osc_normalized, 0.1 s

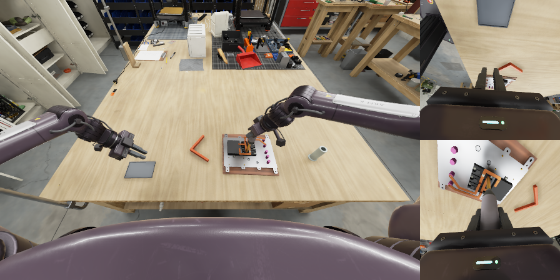R 533 -201 199, 32 19 -93, -50 86 0, 36. L 434 301 175, 0 -55 -83, 100 0 0, 15. Base. Head 0 55. Camera 127 1 730, 57 0 -82, 0 -100 0

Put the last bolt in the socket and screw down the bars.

[0.000, 0.000, -0.004, 0.000, 0.000, 0.000, 1.00, 0.000, 0.000, 0.000, 0.000, 0.000, 0.000, 0.73, 0.000, 0.000, 0.000, 0.000, 0.000]
